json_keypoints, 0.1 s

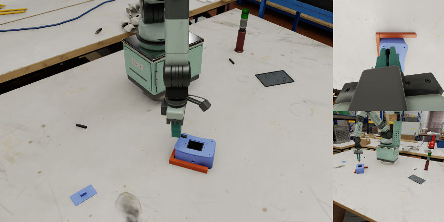R 334 -213 117, 1 1 -100, -68 74 0, 9. Camera 875 -688 816, -59 48 -65, 63 78 0
{"arm": {"points": [332.4, -214.7, 236.9, 343.8, -223.9, 116.9, 324.1, -202.6, 116.9]}}

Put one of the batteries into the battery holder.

{"arm": {"points": [353.6, -183.8, 226.0, 360.3, -191.7, 106.0, 348.6, -175.1, 105.9]}}
